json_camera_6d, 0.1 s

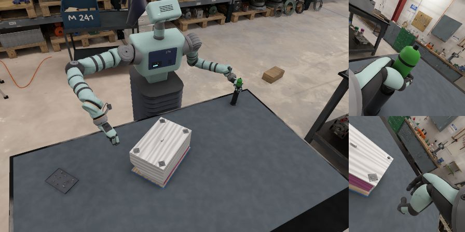R -290 125 1124, -5 72 69, 71 52 -49, 12, tips 14 23 91, 14 57 91, 6 37 62. L 443 -179 1669, -27 80 -53, -96 -28 6, 0, tips 12 -37 101, 18 -42 104, 3 -40 102. Base. Camera 1151, 5 -72 -69
{"right": {"position": [-0.290, 0.125, 1.124], "rotation": [0.707, -0.460, 0.537, 0.705, 0.517, -0.485], "gripper": 0.012, "thumb": [0.014, 0.023, 0.091], "index": [0.014, 0.057, 0.091], "middle": [0.006, 0.037, 0.062]}, "left": {"position": [0.443, -0.179, 1.669], "rotation": [0.098, -0.524, -0.846, -0.958, -0.280, 0.062], "gripper": 0.000, "thumb": [0.012, -0.037, 0.101], "index": [0.018, -0.042, 0.104], "middle": [0.003, -0.040, 0.102]}, "base": [0.000, 0.000, 0.000]}

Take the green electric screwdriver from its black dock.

{"right": {"position": [-0.289, 0.124, 1.123], "rotation": [0.707, -0.460, 0.537, 0.705, 0.517, -0.485], "gripper": 0.012, "thumb": [0.014, 0.023, 0.091], "index": [0.014, 0.057, 0.091], "middle": [0.006, 0.037, 0.062]}, "left": {"position": [0.444, -0.182, 1.666], "rotation": [0.098, -0.523, -0.847, -0.958, -0.280, 0.062], "gripper": 0.000, "thumb": [0.016, -0.053, 0.094], "index": [0.016, -0.025, 0.095], "middle": [0.004, -0.037, 0.100]}, "base": [0.000, 0.000, 0.000]}
